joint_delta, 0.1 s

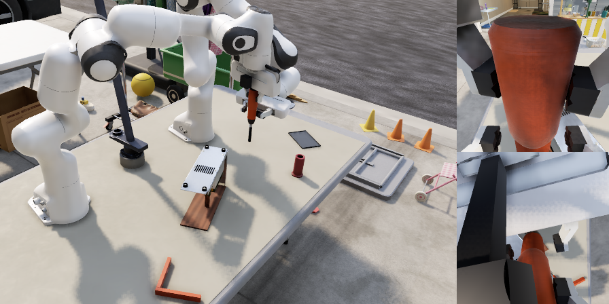R joints 6 22 54 88 -17 78 -17, 474 130 410, 1 2 -100, 98 -22 0, 35. L joints -26 -13 30 146 91 85 -134, 475 135 350, 2 -98 -17, -100 -2 0, 56. Camera 1164 -1007 1012, -48 70 -53, 80 59 6

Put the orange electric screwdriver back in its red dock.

R500500500499500501500465 L501499501501503497500500
